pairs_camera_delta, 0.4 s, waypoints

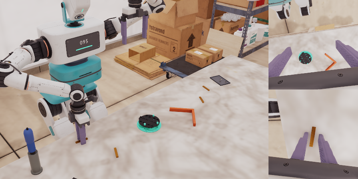R -248 234 1357, -1 86 51, 52 44 -73, 29. L 2 -263 1490, -1 86 51, 74 -34 58, 128. Base. Camera 911, 1 -86 -51

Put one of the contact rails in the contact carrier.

R: position x=+0 y=+1 z=+3 grip=-11 | L: position x=+0 y=+0 z=+0
